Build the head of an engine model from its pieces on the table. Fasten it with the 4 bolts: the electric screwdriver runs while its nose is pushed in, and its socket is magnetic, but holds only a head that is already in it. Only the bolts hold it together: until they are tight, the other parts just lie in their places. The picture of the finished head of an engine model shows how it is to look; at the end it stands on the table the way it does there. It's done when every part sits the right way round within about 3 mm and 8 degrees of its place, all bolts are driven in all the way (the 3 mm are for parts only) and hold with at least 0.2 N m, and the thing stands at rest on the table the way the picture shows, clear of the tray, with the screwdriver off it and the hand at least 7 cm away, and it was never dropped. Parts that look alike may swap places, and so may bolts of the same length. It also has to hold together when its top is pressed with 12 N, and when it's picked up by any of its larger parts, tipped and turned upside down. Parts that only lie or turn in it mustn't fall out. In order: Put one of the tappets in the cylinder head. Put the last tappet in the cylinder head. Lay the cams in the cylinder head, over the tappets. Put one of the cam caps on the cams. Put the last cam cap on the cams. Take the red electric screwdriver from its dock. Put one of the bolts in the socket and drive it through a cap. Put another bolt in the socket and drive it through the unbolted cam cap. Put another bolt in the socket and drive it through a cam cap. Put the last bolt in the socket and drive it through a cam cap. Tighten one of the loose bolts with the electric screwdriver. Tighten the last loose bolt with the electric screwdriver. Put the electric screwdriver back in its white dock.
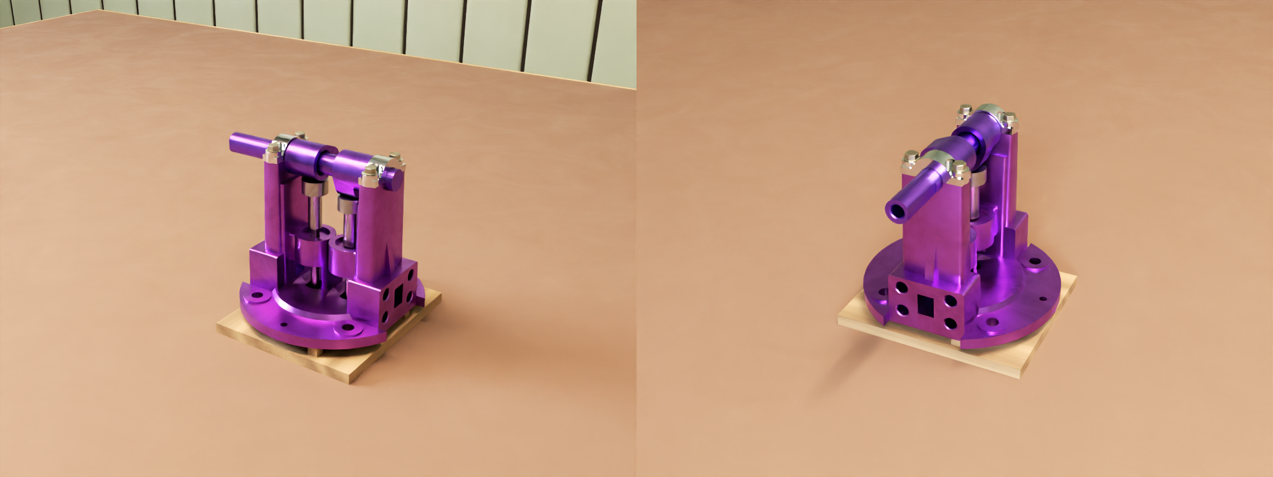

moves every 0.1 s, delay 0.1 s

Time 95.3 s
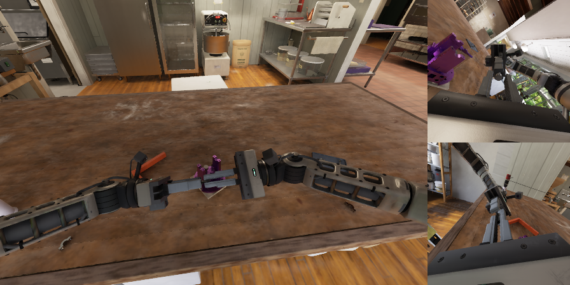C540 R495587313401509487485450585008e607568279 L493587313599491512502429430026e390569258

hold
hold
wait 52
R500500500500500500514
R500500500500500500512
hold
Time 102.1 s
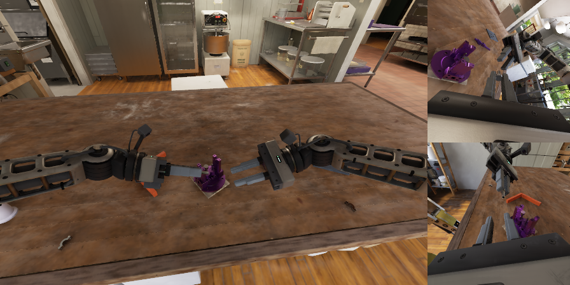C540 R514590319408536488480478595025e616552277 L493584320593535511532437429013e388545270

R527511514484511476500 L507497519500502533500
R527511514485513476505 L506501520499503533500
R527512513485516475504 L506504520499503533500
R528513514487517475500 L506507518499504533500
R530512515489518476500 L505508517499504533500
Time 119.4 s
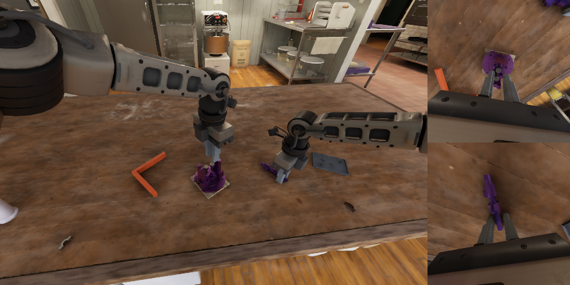C540 R558619340500600500575501567022e606538293 L500592340499600499562500421020e449514296

hold
hold
hold
hold
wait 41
R500497500 L500499499501503499500
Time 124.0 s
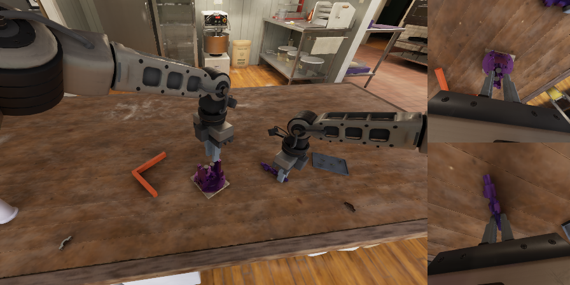C540 R558619341500600500575501567010e606538293 L500592340499600499562500421020e449514295

R500489500 L499497497501508497500
R497480499500496502500 L496493493501514495500
R493477497500489504500 L494490489502520493500
R488479496500481506500 L492488487503525491500
R484482495500474508500 L492487485504528490500
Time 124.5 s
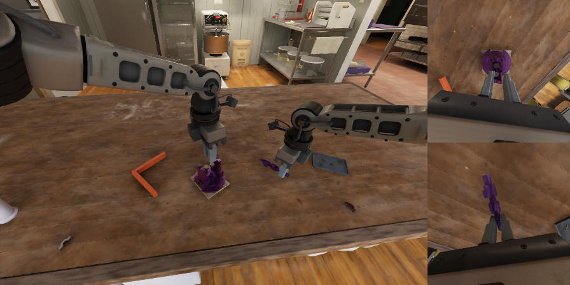C540 R556611340496600499567503574011e607536291 L498589336508600501541498409020e441511294

R481484495501471509500 L491487485506529490500
R481485495503471509500e502495498 L492487485507528490500
R481485494504471510500 L493486486507528490500
R481484493504471510500 L494486486508528491505
R482485493505471510500 L497487486510528491500
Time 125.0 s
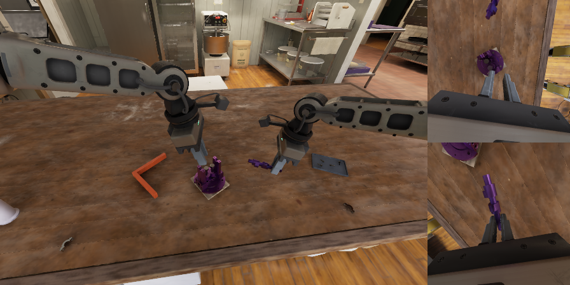C540 R546603338480598497518506598010e609535291 L494582329527596504490507401020e422510291

R482483494506471510500 L500486487511527491503
R481484494507472510500 L505487486512527491500
R480485494508472510500 L509488486513527491503
R481485494509472511500 L513487487514526491500
R481484495510473511500 L514485487515525492500
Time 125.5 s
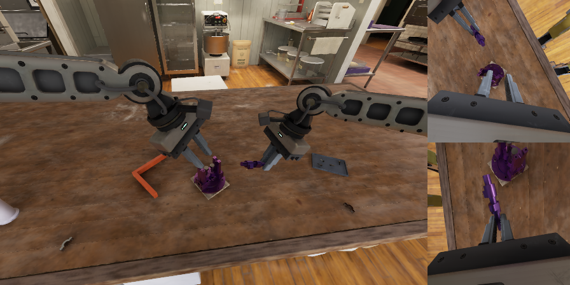C540 R536595334465593495466492594010e610535290 L496575322546589507447533422027e408514286

R482485495511474511500 L515484487516525492500
R481486495512474511500 L515485488517525492505
R481486495513474511500 L515485488518524492500
R481485495513474510500e499500501 L515484488519522492500e494505496
R482484494514475511500 L515489490517518493500
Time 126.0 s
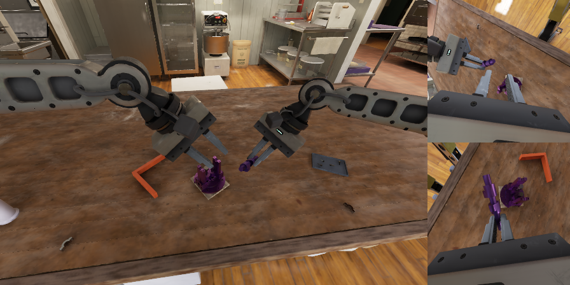C540 R526587332449586493431464563010e610537289 L504567315562578509428561466032e404519284

R483483495515475511500 L515496494512514495500
R484483495516476511500 L513503497507508497500
R483484494517477511500 L510507499503503499505
R483485494516480511500 L507508499
R486487496513483509500 L506506500500500500497
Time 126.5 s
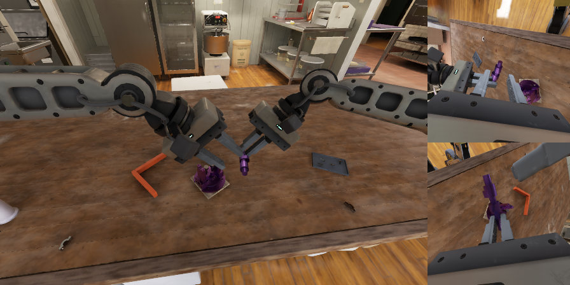C540 R517577328436576492423438515010e610538288 L511566312568573510428569490037e404521285

R489490498510488507500
R493494499507492504500
R496496499504495503500 L500500500
R498498499502497502500
R499499499501499501500
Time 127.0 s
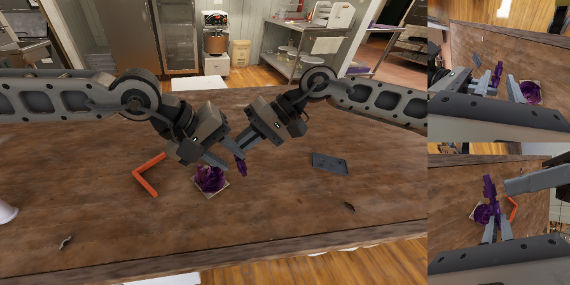C540 R512573327430571491429430493010e609539289 L512567312568573510428569490034e406522286

hold
hold
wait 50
L503503501499500501500
L508508502498500503497
L511511503499500503507
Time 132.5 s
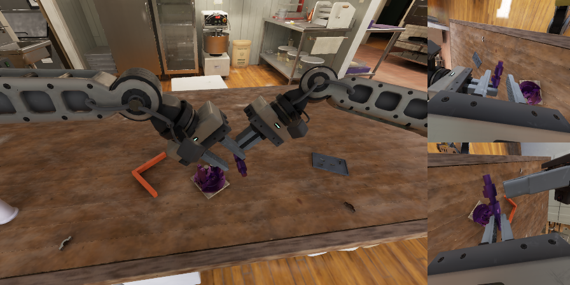C540 R512573326430571491430429492010e609540289 L512568312568573509428568490034e406521286

L510510502
L507507501
L504504500500500500500
L503502500
L501501500500500500503
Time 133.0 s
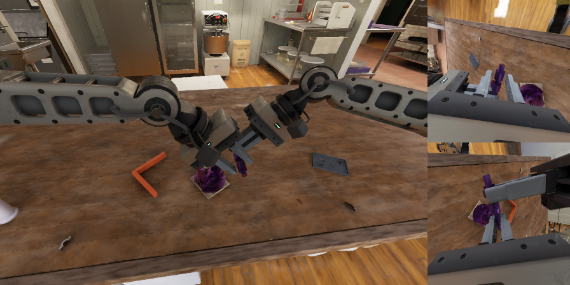C540 R512573326430571491430429492010e609540289 L516572313566575509426566489031e412522289

hold
L499500500500500500466
L500500500
hold
hold
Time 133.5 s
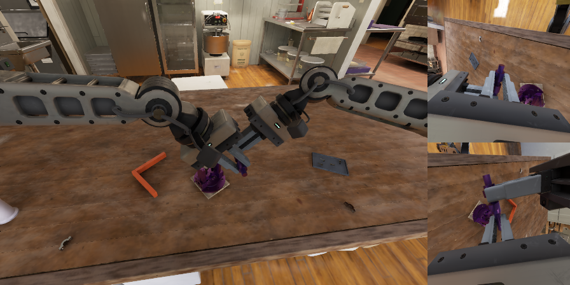C540 R512573327430571491430429492011e609540289 L517572313566575509426566489018e412522289

hold
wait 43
R500500500500500500515
R500500500500500500512
hold
hold
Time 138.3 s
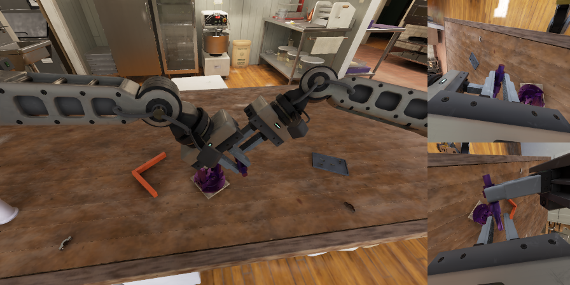C540 R512573326430571491430429492023e609540289 L517572313566575509426566490018e412522289

R502498500 L498502499
R509492500 L493506498
R516487500499501499500 L489510499499498501500
R521487499497504498500 L490510502496495503500
R525494499492509496504 L492509506493490505500e504491500
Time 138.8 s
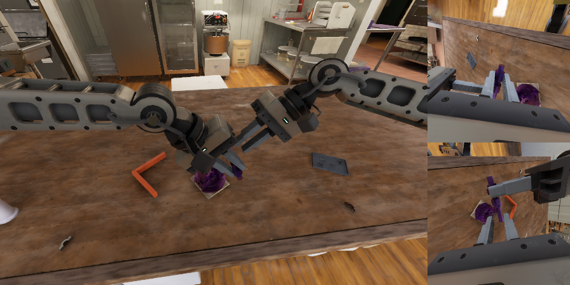C540 R517570326431571491429430494022e611538287 L514575312565576509425565487018e410523288

R529505498486516492500e512491486 L493508509490483508500
R532513497482521489500 L493508511489478510500
R532516496481523489500 L494508512488476511500
R532518495482524489500 L494509513489475511500
R532517494483525489500 L494507513490474510500
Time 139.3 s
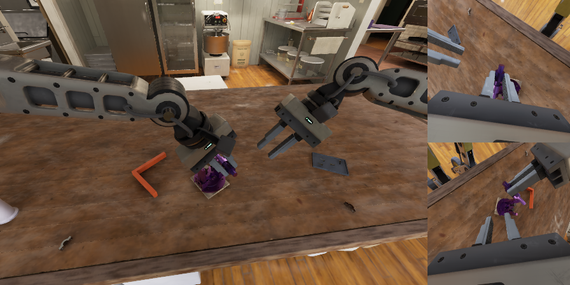C540 R533574325440579492424446537026e617535279 L510580318548587513428547449018e416516290

R531516494484526489500 L493506512492473510500
R531516496484527489500 L494506512493472510500
R531515497485527489504 L494507512495472509500
R532515497486528489500 L494506513496472509500
R531514496487528489500 L493506513497472509500
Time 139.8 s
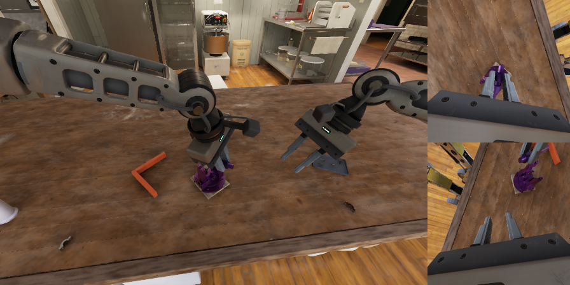C540 R550582322453588494446477581030e622534271 L507584324523595519457527414018e428509292

R532516494488528489500 L493506513499471508500
R531516494489529490500 L493507512501471508500e528491499
R530516494490530490500 L493507512502471508500
R531516494491530490500 L494506513503471508500
R532516495491530490500 L494506513504471507500
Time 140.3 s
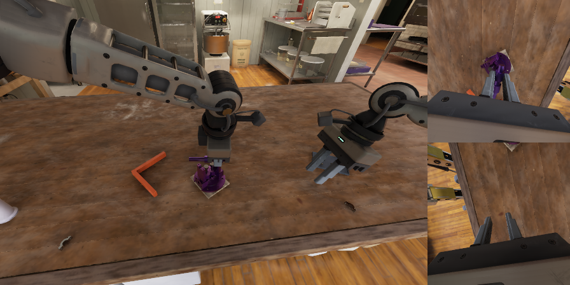C540 R567590320468595496495503600030e625534263 L503586331497597524503524403018e442505292

R532516496492530490504 L494505512506472507500
R531517496494530490500 L494505512508473507500e524508502
R532516495495531490500 L494504512509474506500e519514503
R532516495496531490500 L495505510508478505500e512519505
R532516496497531491500 L496505508507484504500e507519505
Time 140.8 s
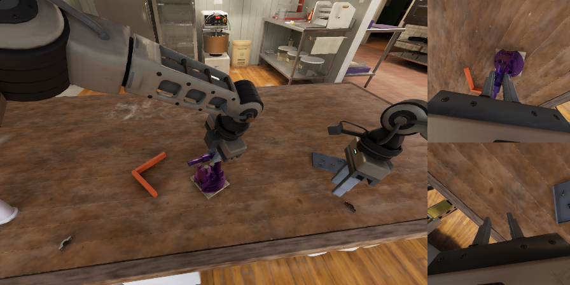C540 R584600317484599497551511586034e628535257 L500590338472592528546538420018e456509293

R532514496498531491500 L498507505504491502500
R531514496499529491500 L500509502
R525514497500524493500 L500507500
R516515498500517495500 L500505499e498507502
R508515499500509497500
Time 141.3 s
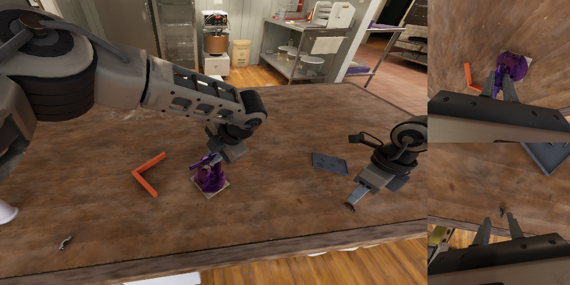C540 R599608315498600499587502550034e629534252 L500593340466590529553543427018e458515295

R503513499 L500501500500500500500
R501509500
R500505500
hold
R499501500
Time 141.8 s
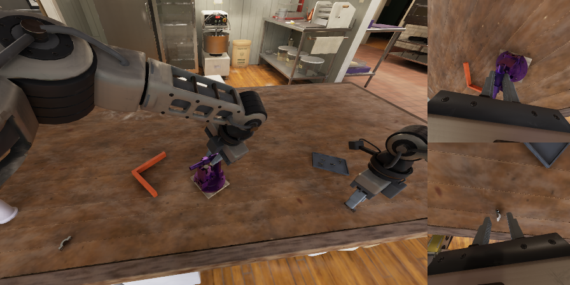C540 R600612315500600499589501546034e629535252 L500594340466590529553543427018e458516295

hold
R500500500
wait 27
L499501500501499499500
L499503500
L499503500
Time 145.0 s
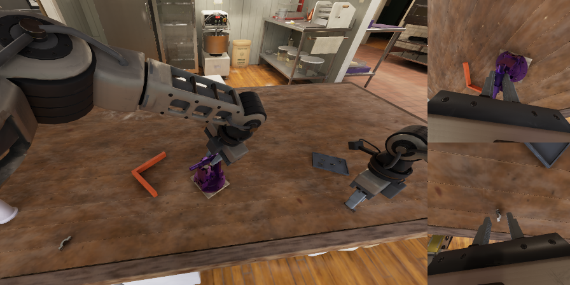C540 R600612315500600500589501546034e629535252 L499594340467590529554544428018e457516295

L500503500
L501503500
hold
L501501501
L501501501501500499500
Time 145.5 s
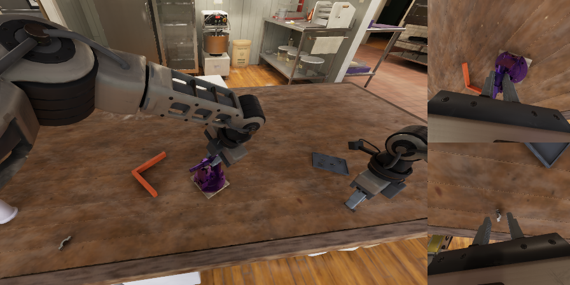C540 R600612315500600500589501546034e629535252 L499595340467590529554544428018e457517295

L501501500502500497500
L500501499503500496500
L500501500504500496500
L500502500503500497500
L500502500
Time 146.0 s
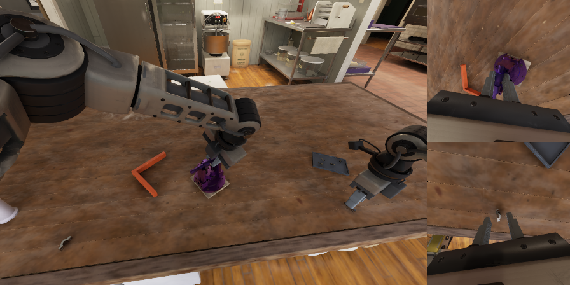C540 R600612315500600500589501546034e629535252 L500596340472590534557544430018e455516295

L500503500501500499500
L500504500
L500503500
L500503500500499499500
L499503500500499498500
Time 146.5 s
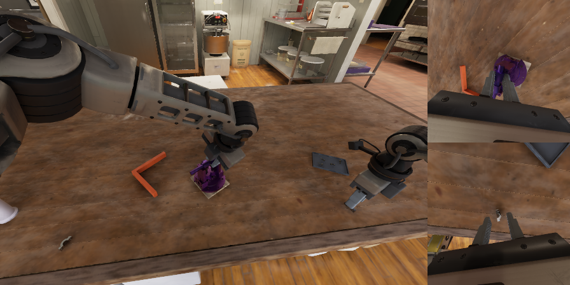C540 R600612315500600500589501546034e629535252 L500597340473590535557544431018e454516296

hold
hold
L499503500500499500500
hold
hold
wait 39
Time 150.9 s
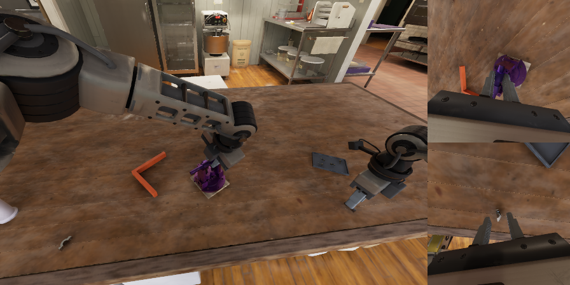C540 R600612315500600500589501546034e629535252 L499597340474590536557544431018e454516296

hold
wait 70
R500501500500500500488 L500502500500499500514
R500505500500501500500 L500502500500499500510
R499512500500502500500
R499514499 L501495498
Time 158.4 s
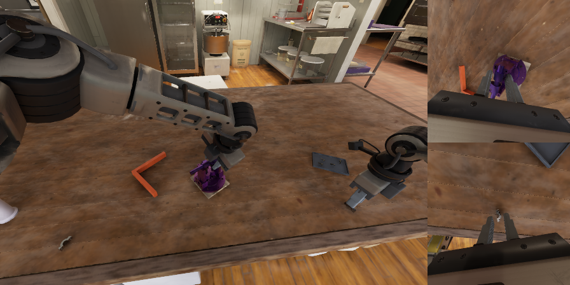C540 R600613315500600500589501545022e629535252 L500597340474590536557544431028e454516296

R500513499500501500500 L503486495
R501509499 L505482494
R500506500500500500503 L505484494
R500503500500500500500 L503489495
R500501500500500500495 L502493496
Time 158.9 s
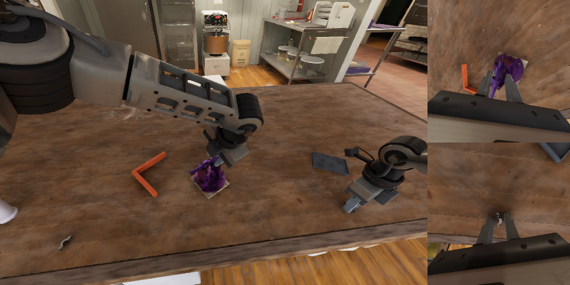C540 R600619314500600500590501544026e628536254 L501591338474590536558544431028e454513295

L501497498
hold
R500501500500500500480
hold
hold
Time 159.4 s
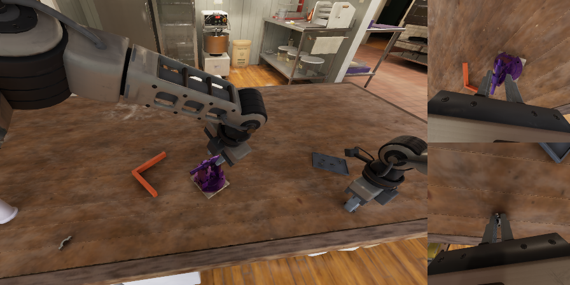C540 R600619314500600500590501543009e628536254 L502589337474590535558544431028e454511294

hold
hold
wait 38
R500497500 L501500499499501498504
R500489501 L501498496498504495500
R496482501500496501500 L502497492496507491500
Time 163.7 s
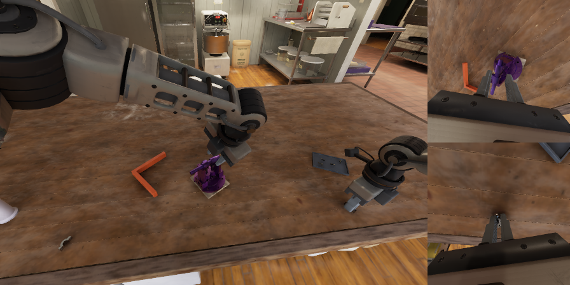C540 R600619314500600499590501543010e628536254 L502589336475590535558543431032e453511294

R489480500500489503500 L503494488495511487500
R481483500500482505500 L504494485494514483500
R473487501500476507500 L504492483494516480500
R468491501501472509500 L504491482494516479505
R468492501502470509500 L504490481496517478500
